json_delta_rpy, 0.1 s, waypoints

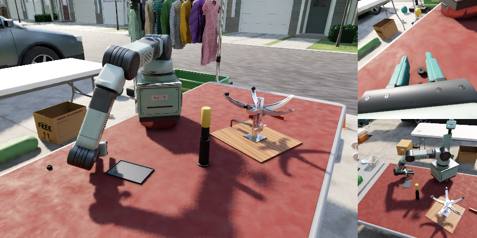R -270 -303 47, 10 94 -34, 99 -10 0, 36. Camera -134 -1239 548, 18 90 -40, 98 -19 1

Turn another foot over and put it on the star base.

{"arm": {"position": {"x": -0.7, "y": -0.9, "z": -4.7}, "rotation": {"roll": -0.2, "pitch": 0.1, "yaw": 0.1}}}
